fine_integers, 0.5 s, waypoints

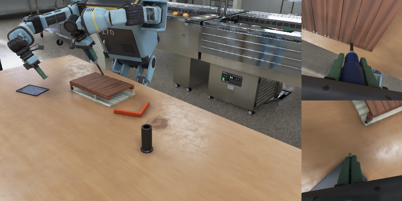R 571 -173 79, -22 45 -86, 47 82 31, 2. L 424 50 174, -36 21 -91, -24 -96 -13, 34. Base. Camera 1590 935 619, -81 -38 -44, -42 91 0
57101,-17331,7871,-6178,-26813,-5814,196,42430,5020,17373,-28886,3070,5868,3404,0,0,0

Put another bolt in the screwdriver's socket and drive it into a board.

52741,-10876,9485,-7799,-22404,-8475,289,42883,4830,19650,-29020,3101,5609,2013,6,17,0
